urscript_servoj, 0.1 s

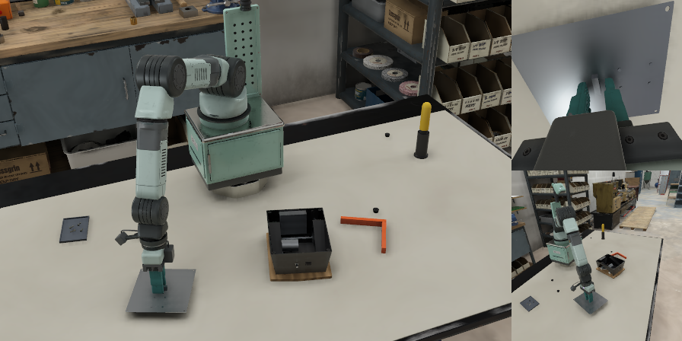R joints 42 61 5 95 -6 18 -102, 418 -358 28, 11 -4 -99, 91 -39 12, 24. Camera 1723 -533 1198, -79 28 -54, 35 94 -3
servoj([0.7399, 1.0564, 0.0844, 1.6536, -0.1098, 0.3199, -1.7742])
rq_move(190)

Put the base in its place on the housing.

servoj([0.7338, 1.0597, 0.0778, 1.6540, -0.1117, 0.3112, -1.7701])
rq_move(255)
